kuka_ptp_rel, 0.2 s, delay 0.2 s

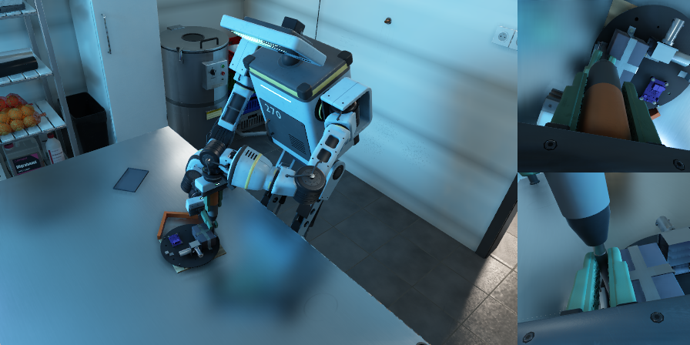R joints 51 -1 -38 67 86 -47 105, 533 134 74, 19 95 -24, 98 -19 2, 10. L joints 91 27 -68 91 71 -101 -33, 532 138 170, 2 0 -100, 100 -1 2, 34. Torso joints 447. Base. Camera 1127 1029 1113, -53 -60 -60, -77 64 5

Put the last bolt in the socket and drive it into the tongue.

R: PTP_REL {A1 0.10, A2 -0.05, A3 0.05, A4 -0.21, A5 0.20, A6 -0.23, A7 -0.23}
R: GRIP(25.4)
L: GRIP(0.0)
